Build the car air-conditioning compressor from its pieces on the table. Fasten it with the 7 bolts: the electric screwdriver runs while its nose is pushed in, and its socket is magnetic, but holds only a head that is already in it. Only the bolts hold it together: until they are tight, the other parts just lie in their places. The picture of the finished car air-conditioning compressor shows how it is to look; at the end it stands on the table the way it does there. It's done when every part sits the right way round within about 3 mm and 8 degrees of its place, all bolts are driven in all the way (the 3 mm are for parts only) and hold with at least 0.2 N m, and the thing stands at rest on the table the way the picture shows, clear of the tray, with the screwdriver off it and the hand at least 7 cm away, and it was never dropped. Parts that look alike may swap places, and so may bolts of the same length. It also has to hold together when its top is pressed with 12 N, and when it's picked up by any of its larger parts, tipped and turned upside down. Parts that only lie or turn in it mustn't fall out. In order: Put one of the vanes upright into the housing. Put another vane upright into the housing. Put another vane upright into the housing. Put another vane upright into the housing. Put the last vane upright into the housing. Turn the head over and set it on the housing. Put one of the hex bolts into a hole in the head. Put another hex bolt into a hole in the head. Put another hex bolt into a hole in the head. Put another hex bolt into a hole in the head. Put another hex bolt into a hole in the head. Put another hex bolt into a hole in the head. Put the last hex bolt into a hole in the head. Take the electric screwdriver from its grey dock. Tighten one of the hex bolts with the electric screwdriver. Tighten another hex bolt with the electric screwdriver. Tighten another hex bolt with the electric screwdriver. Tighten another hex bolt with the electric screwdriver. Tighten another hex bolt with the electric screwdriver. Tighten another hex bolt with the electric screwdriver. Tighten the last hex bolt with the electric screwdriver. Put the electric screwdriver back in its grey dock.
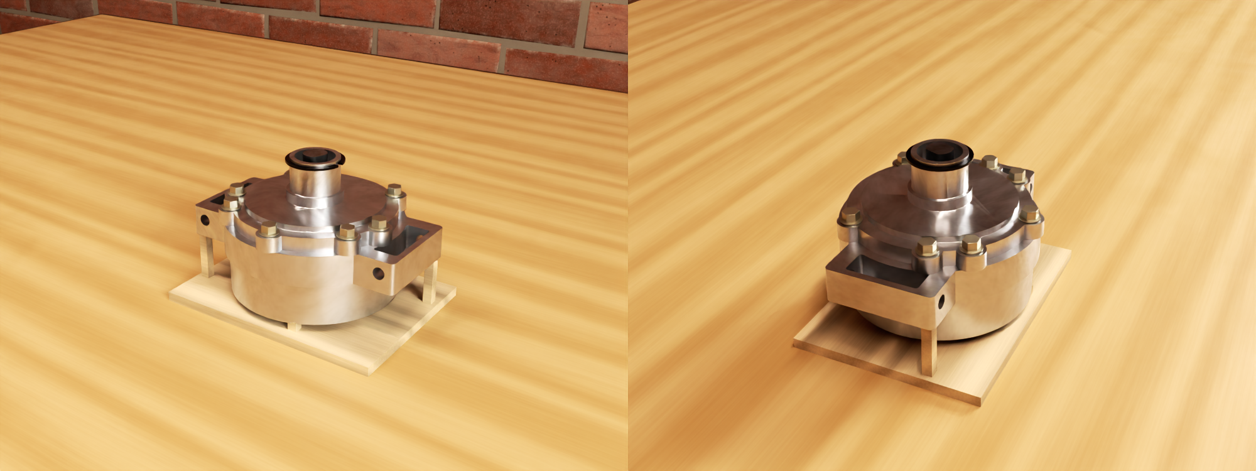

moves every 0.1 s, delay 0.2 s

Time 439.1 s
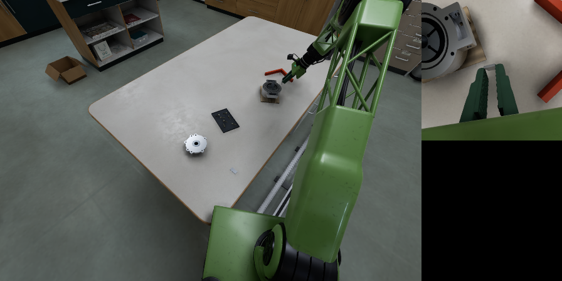C555 R610673482453587512524499597014e607542390 E510555

R493513517502498507500
R495513507
R497509502
R499504500500500501500
hold
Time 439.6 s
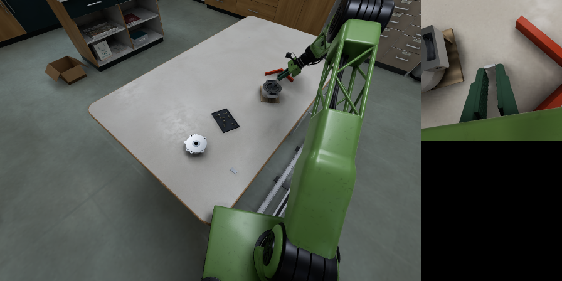C555 R606677492440579513519499598014e610558398 E510555

hold
hold
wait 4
R500501500
R499502500
R499503500
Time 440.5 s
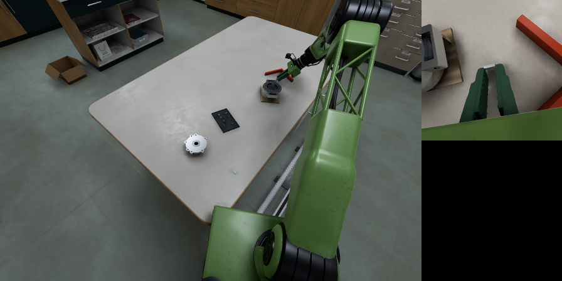C555 R606678493439579512519499598014e611559399 E510555

R499503499
R499503499
R499502500
R500502501
R500503501
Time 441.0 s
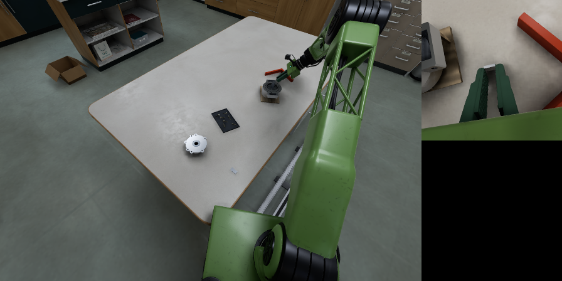C555 R605679492439579512519499598014e611559399 E510555

R500504501
R500500500500500500500
hold
hold
hold
